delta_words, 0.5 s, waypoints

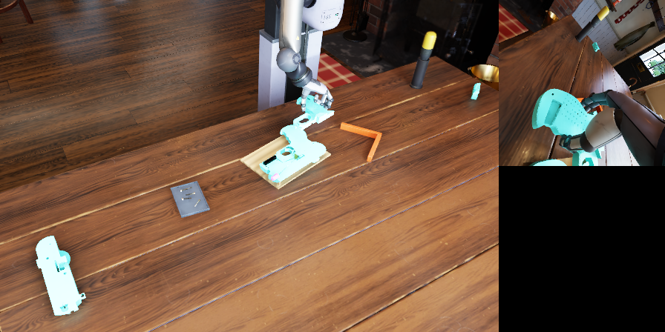R 211 796 1169, 0 100 -4, 99 0 15, 54, tips 14 7 105, 20 73 105, 6 74 105, -9 36 47. Base. Camera 884, 1 67 74, 100 -1 0

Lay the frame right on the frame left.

R left 51 down 16 near 76 tipnear 1 close 15t500519498i499490500m499490499r500500500 B500500500
